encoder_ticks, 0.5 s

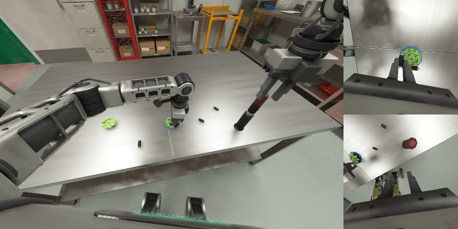R joints 106 59 -91 110 -78 99 -129, 405 -259 269, 0 0 -100, 0 -100 0, 34. L joints 70 11 -85 82 68 -97 -12, 438 27 59, -2 15 -99, 99 12 0, 12. Torso joints 387. Base. Head 5 50. Camera 117 7 496, 64 6 -77, 9 -100 0
3259,2724,1008,3297,1162,3178,582,34,2841,2175,1084,2984,2824,946,1906,12,387,0,0,2048,2105,2618

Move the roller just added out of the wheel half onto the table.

3261,2723,1009,3296,1164,3180,583,34,2947,2089,835,2908,2988,810,2033,7,386,0,0,2048,2105,2617
